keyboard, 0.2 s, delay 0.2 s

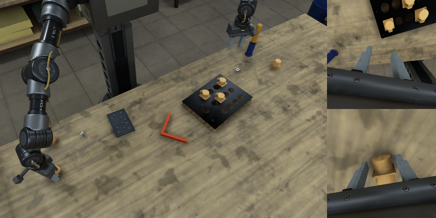R -451 1013 400, 0 100 0, -91 0 40, 59. L 372 780 981, 0 100 0, -98 0 -21, 41. Base. Camera 1047, 2 80 60, 100 -3 0

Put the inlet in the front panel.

R> f2
